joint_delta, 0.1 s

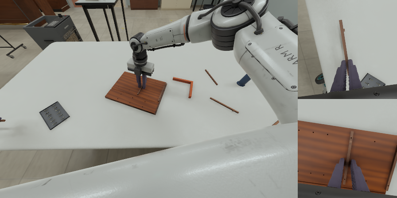R joints 101 5 -127 62 -61 65 80, 559 -60 27, 1 1 -100, -54 -84 -1, 20. L joints 94 73 -99 59 97 -86 -115, 448 610 79, 1 -6 -100, 98 -18 2, 7. Torso joints 288. Base. Head -12 55. Camera 140 -15 486, 56 -12 -82, -21 -98 0

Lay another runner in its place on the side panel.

R500500500501500500500500 L486515530562553487481493 B500500500 E500500
